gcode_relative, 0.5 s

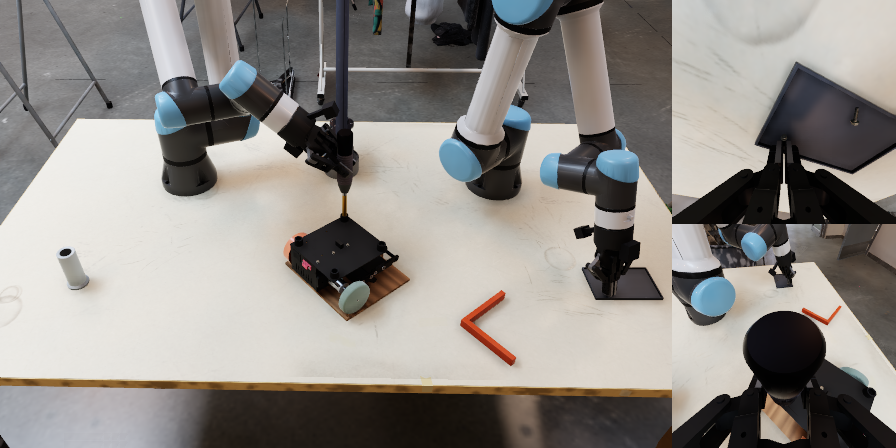R 332 7 249, 14 77 -62, 98 -17 0, 33. L 466 593 30, 28 14 -95, -45 89 0, 2. Camera 1334 13 937, -76 -2 -65, -2 100 0

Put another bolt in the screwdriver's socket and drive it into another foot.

T1 G91 G1 X0.0 Y0.0 Z0.0 A0.0 B0.0 C0.0 S23.2
T2 G91 G1 X0.0 Y0.0 Z0.0 A0.0 B0.0 C0.0 S0.0
